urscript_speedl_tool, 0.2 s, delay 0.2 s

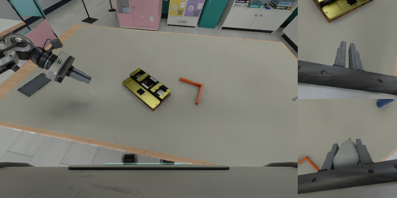R 572 199 236, 15 98 14, 70 -1 -71, 37. L -270 348 330, 71 71 0, 0 -1 -100, 8. Base. Head 0 57. Camera 466, 0 84 55, 100 0 0

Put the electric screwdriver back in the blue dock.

speedl(in_tool([0.137, 0.184, 0.003, -0.08, 0.05, 0.36]), a=5) # right
rq_move(204) # right
speedl(in_tool([0.000, 0.000, 0.000, 0.00, 0.00, 0.00]), a=5) # left
rq_move(234) # left
set_base([0.000, 0.000, 0.00])
set_head([0.00, 0.00])
